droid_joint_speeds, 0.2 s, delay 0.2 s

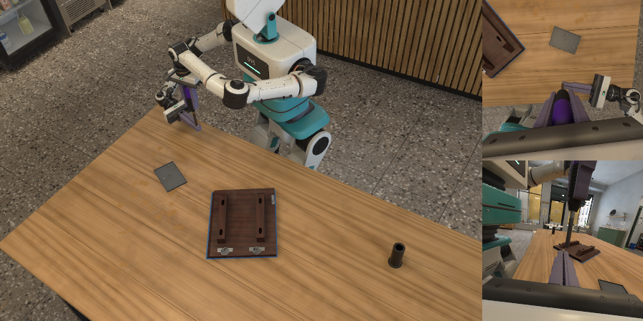R joints 22 56 -46 90 -31 70 -106, 377 -129 136, -9 99 -7, 100 9 0, 2. L joints 102 -8 -82 77 -79 98 -71, 383 -119 276, 0 0 -100, 38 -92 0, 31. Torso joints 353. Base. Camera 974 1223 1479, -34 -59 -74, -80 59 -10

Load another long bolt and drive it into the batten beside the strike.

[0.00, 0.00, 0.00, 0.00, 0.00, 0.00, 0.00, 0.99, -0.01, 0.00, 0.00, 0.04, 0.00, -0.01, 0.04, 0.82, 0.000, 0.000, 0.000, 0.00]
